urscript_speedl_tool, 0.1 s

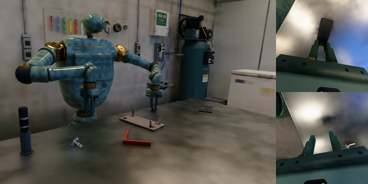R -245 334 1050, -1 100 -1, 73 0 -69, 41. L 126 395 1381, 0 100 0, 96 0 -28, 20. Base. Camera 447, 1 21 98, 100 -4 0

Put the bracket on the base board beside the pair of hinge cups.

speedl(in_tool([-0.147, 0.130, -0.023, -0.03, 0.02, 0.64]), a=5) # right
rq_move(152) # right
speedl(in_tool([-0.096, 0.012, -0.089, -0.01, 0.00, -0.47]), a=5) # left
rq_move(255) # left
set_base([0.000, 0.000, 0.00])
